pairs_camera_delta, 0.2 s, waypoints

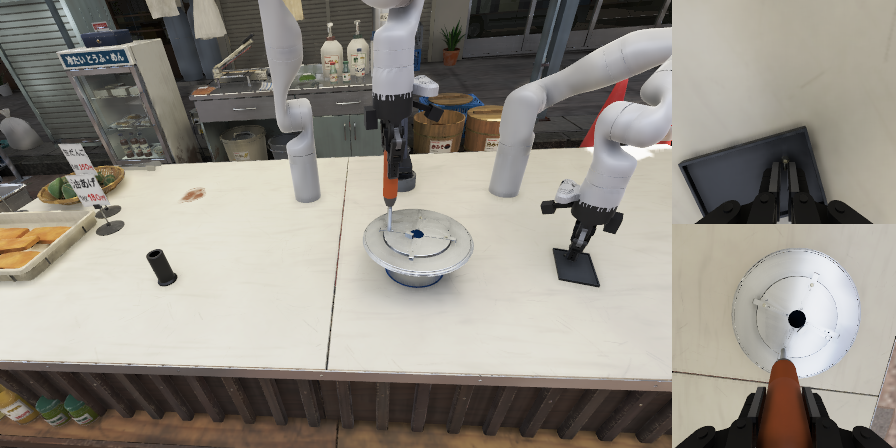R 116 -127 681, 8 82 57, 6 57 -82, 31. L 574 65 780, 8 81 58, 62 -49 61, 6. Camera 574, -8 -81 -58

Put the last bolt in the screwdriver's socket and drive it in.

R: position x=+0 y=+4 z=+3 rotation rx=-0.2 ry=+0.1 rz=-0.2 grip=-10 | L: rotation rx=+0.0 ry=+0.0 rz=-0.1 grip=-5
